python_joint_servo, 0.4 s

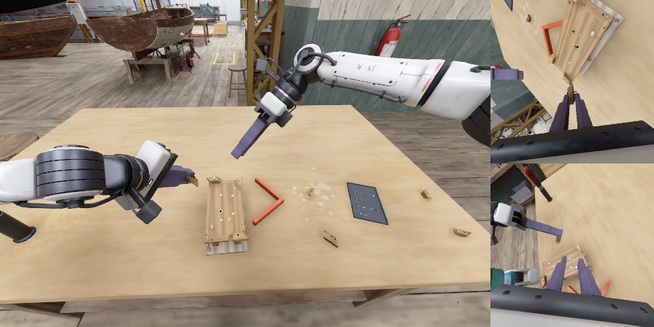R joints 101 24 -100 69 -43 71 -22, 522 1 958, -17 61 -78, 82 -35 -45, 28. L joints 92 60 -95 135 -131 63 -46, 482 146 909, 64 -26 -72, -49 57 -65, 14. Torso joints 285. Base. Camera 152 -3 1259, 73 -2 -68, -3 -100 0
right.servo_j([1.769, 0.422, -1.752, 1.210, -0.744, 1.241, -0.387])
right.gripper.move(0.028)
left.servo_j([1.598, 1.044, -1.662, 2.364, -2.286, 1.097, -0.802])
left.gripper.move(0.014)
torso.move(0.285)
base.move(0.000, 0.000, 0.000)

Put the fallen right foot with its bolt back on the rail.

right.servo_j([1.717, 0.290, -1.699, 1.092, -0.704, 1.196, -0.357])
left.servo_j([1.566, 1.016, -1.663, 2.327, -2.528, 1.006, -0.883])
left.gripper.move(0.009)
